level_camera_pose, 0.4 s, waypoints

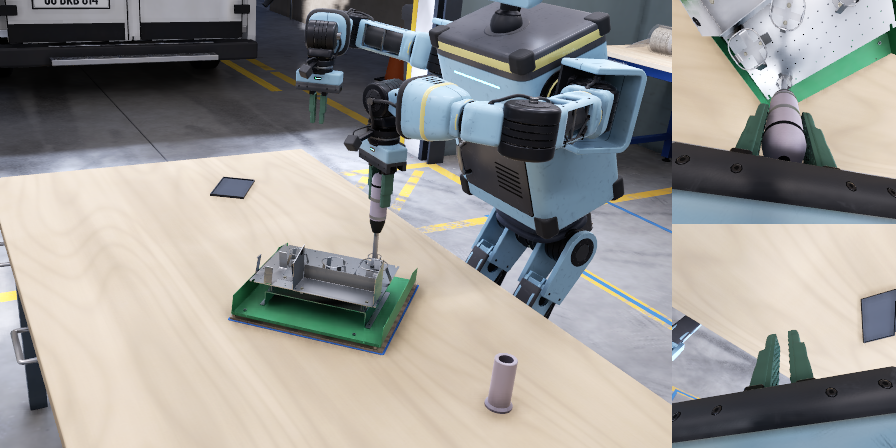R -16 516 1902, 0 100 -1, -98 0 19, 12. L 124 559 1474, 2 100 1, -47 0 89, 36. Base. Camera 1546, 2 39 92, 100 -6 0
R496629726500600499402500519012 L531640618502600501453500589036 B500500500

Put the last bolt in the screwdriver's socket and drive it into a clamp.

L531641618501600501453499589000
